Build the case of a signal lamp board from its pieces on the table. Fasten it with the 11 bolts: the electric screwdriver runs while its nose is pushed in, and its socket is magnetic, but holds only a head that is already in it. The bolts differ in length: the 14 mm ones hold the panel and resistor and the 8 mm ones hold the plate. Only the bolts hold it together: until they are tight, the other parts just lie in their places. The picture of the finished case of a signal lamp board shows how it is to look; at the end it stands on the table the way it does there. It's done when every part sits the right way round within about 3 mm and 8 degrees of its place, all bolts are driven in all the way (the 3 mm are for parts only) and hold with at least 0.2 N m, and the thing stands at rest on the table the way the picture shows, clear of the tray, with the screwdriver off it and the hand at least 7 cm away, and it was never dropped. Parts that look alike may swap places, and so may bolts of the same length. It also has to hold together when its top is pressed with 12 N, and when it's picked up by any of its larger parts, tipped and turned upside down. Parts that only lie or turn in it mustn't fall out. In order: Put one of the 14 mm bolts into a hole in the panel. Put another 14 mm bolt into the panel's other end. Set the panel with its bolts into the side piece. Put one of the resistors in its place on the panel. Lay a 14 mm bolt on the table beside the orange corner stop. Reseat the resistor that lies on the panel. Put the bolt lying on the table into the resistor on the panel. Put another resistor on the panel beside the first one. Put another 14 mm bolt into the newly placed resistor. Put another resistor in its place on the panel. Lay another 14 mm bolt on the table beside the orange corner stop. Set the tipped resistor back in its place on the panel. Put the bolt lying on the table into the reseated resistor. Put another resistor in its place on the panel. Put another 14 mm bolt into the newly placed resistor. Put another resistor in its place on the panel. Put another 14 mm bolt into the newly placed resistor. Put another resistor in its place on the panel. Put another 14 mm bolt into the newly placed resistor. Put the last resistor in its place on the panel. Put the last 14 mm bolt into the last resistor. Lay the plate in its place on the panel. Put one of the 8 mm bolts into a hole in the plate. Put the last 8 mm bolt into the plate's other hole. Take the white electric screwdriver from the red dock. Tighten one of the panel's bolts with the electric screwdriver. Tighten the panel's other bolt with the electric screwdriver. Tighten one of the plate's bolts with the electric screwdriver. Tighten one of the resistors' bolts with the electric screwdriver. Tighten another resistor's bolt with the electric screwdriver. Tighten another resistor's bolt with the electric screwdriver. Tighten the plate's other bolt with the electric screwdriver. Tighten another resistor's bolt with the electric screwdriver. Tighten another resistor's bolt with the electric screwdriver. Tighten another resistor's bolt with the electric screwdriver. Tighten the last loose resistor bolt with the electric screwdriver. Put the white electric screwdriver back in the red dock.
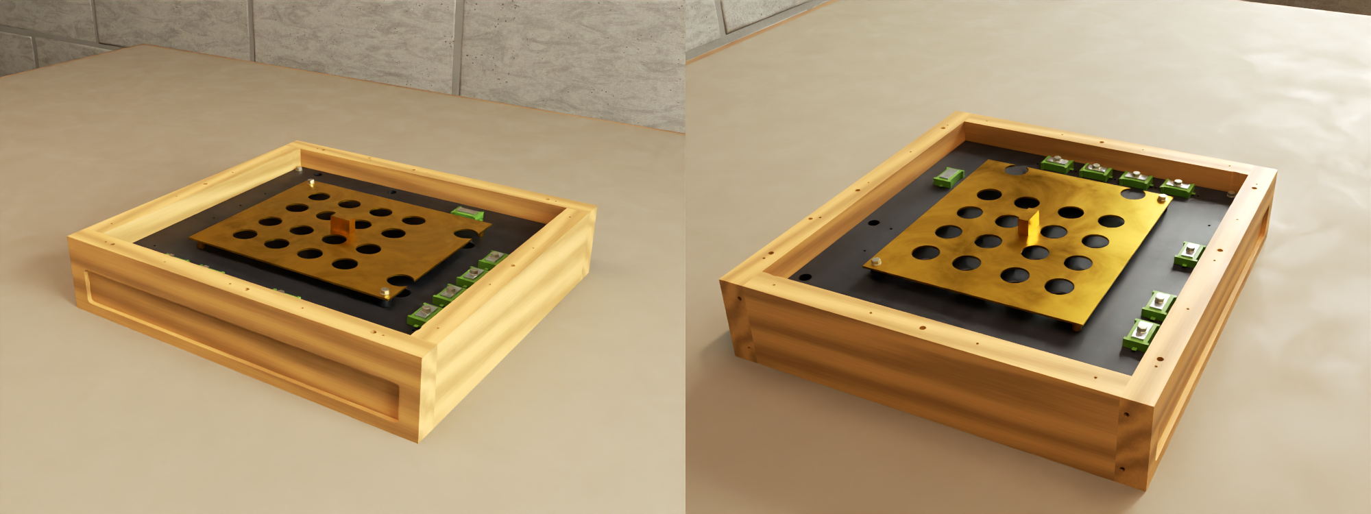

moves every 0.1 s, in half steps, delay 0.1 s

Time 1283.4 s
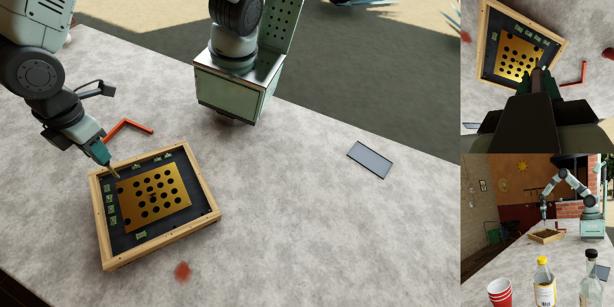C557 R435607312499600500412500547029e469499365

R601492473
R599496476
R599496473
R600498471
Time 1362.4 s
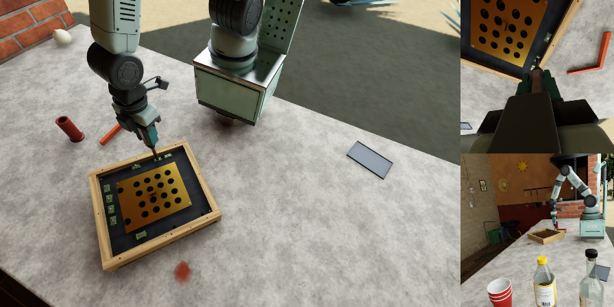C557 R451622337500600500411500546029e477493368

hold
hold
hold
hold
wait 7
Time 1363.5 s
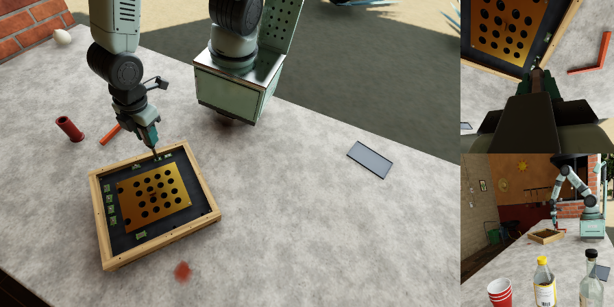C557 R451622337500600500411500547029e477493368

hold
hold
hold
hold
hold
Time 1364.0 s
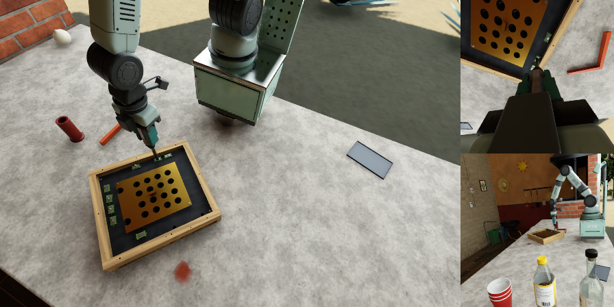C557 R451622337500600500411500547029e477493368

hold
hold
hold
hold
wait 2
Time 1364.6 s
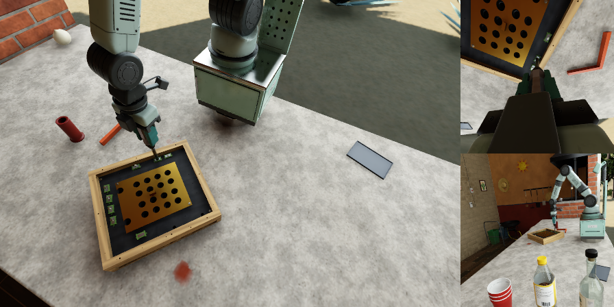C557 R451622337500600500411500547029e477493368

hold
hold
hold
hold
hold
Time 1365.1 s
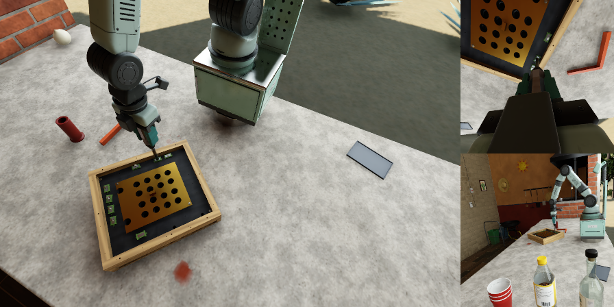C557 R451622337500600500411500547029e477493368

hold
hold
hold
hold
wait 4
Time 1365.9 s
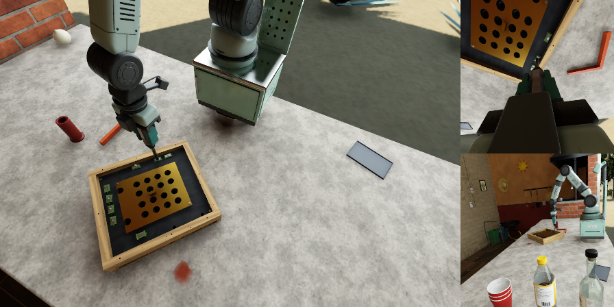C557 R451622337500600500412500547029e477493368

hold
hold
hold
hold
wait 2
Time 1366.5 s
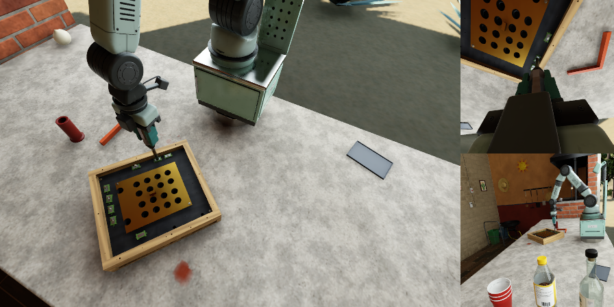C557 R451622337500600500412500547029e477493368

hold
hold
hold
hold
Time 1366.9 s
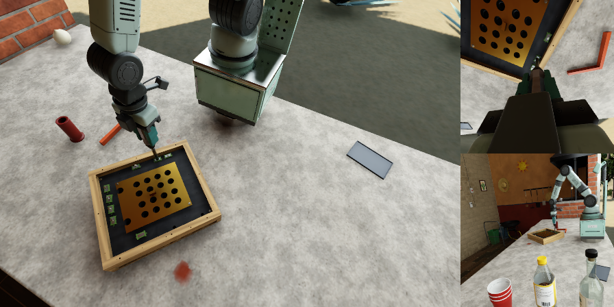C557 R451622337500600500412500547029e477493368

hold
hold
hold
hold
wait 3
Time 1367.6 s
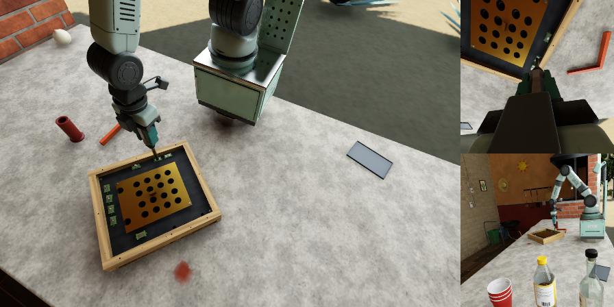C557 R451622337500600500412500547029e477493368

hold
hold
hold
hold
R500502500
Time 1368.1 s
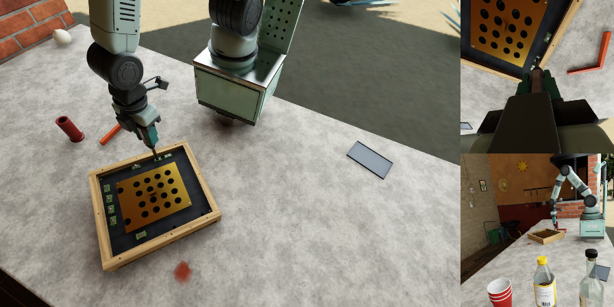C557 R451622337500600500412500547029e477493368

R500494500
R500488500
R500484500
R500466500
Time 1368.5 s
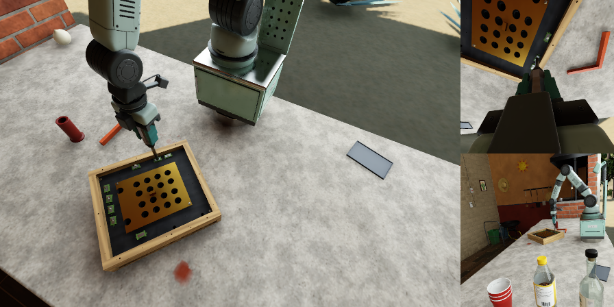C557 R451621337500600500412500547029e477492369

R496454499
R474448486
R451452473
R440472470e473512499
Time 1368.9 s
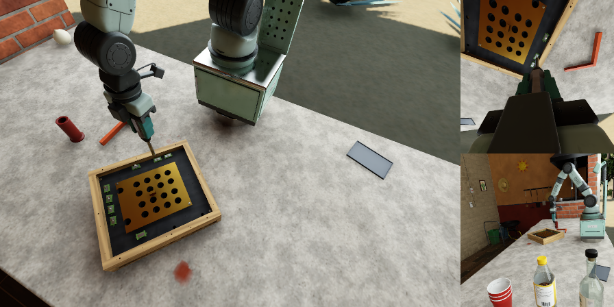C557 R449612336499600500412500547029e480489374

R439494471
R454510481
R476514491
R490512496
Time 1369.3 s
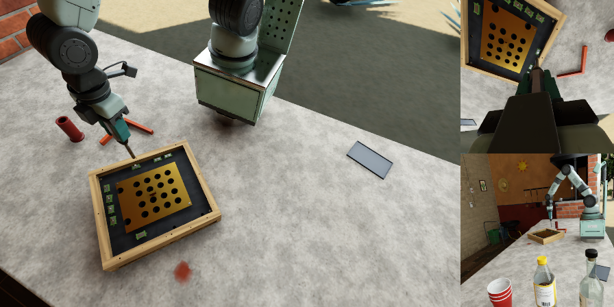C557 R437610330500600500412500547029e474492372

hold
R499502499
hold
hold
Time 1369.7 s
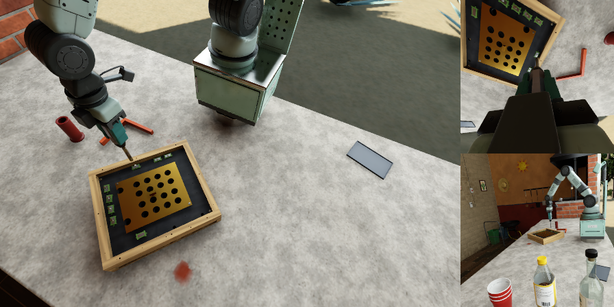C557 R436612329500600500412500547029e473493371

hold
hold
hold
hold
hold
hold
R500498500
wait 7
R500502500
R500506500
R501508501
R501510501
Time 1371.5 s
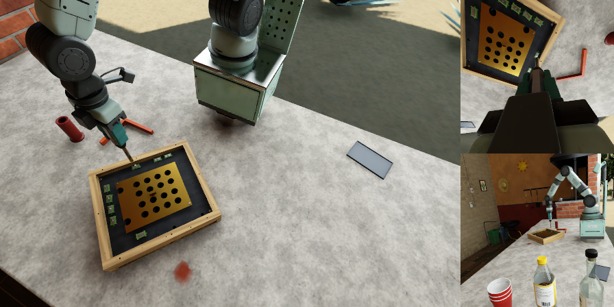C557 R436613329500600500412500547029e472494371

R501510501
R500508500
R501508499
R501508499
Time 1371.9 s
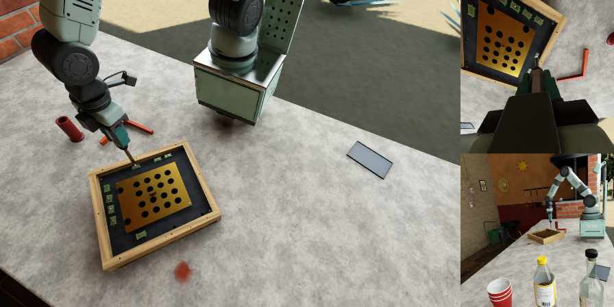C557 R436615329500600500412500547029e472495370

R500508500
R500508500
R500506500
R500506500
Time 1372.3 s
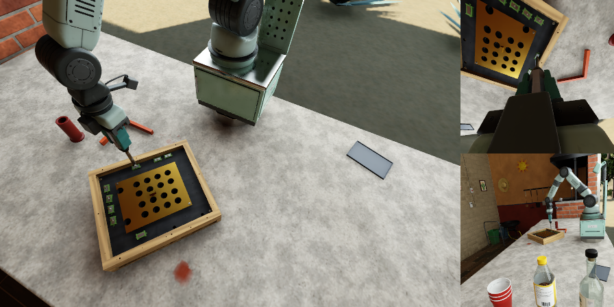C557 R436617329500600500412500547029e471496369

R500504500
R500502500
hold
R500500500
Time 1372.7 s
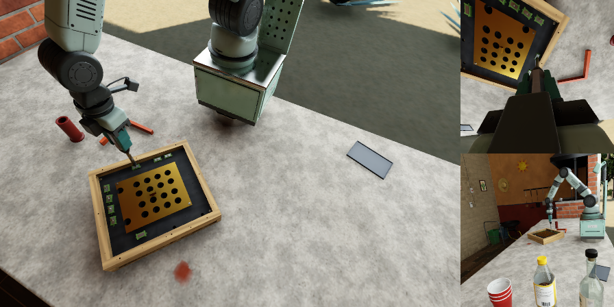C557 R436618329500600500412500547029e470497368

hold
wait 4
R499500499
hold
R500500500
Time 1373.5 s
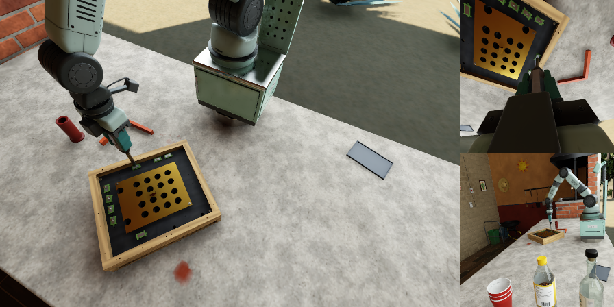C557 R436619329500600500412500547029e470497368

R500500500
R500502500
hold
R500500500
R499500499
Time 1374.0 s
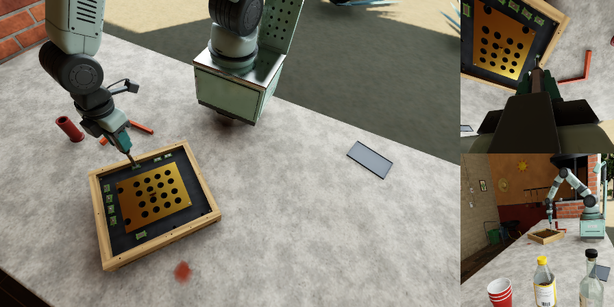C557 R436619329500600500412500547029e470497368

R499502499
hold
hold
R500500497
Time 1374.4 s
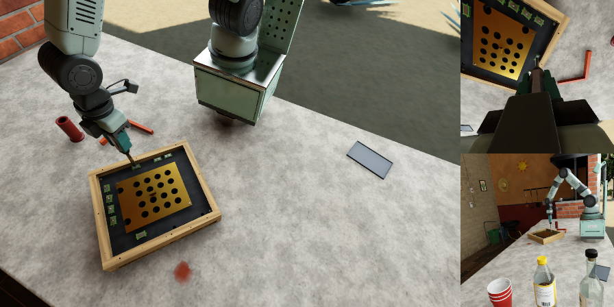C557 R436619329500600500412500547029e470497367

hold
R501500499
R501500501
hold
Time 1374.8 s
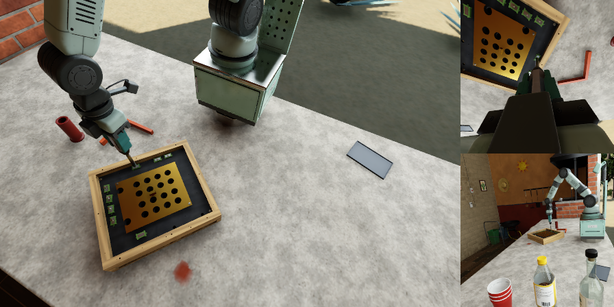C557 R436619329500600500412499547029e470497367

R500500503
hold
R499500501
hold
